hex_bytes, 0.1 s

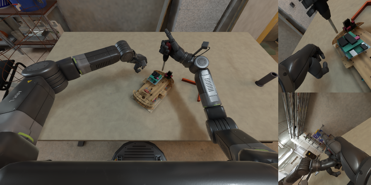R 88 337 477, -99 -9 -8, -8 -10 99, 0, tips 66 94 79, 22 34 72, 5 28 62, -11 28 63, -30 56 80. L 10 513 485, 0 100 0, -65 0 -76, 4, tips 17 -33 106, 18 -61 108, 7 -44 74, -10 -40 66, -21 -39 59. Base. Head 0 55. Camera 590, 0 85 53, 100 0 0

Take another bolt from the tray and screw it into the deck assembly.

7C67FC80180F8087F4FFF800800800800800800800800800800800800800800800800800800800800800F6B800800800800800800800800800800800800800800800800800800800800
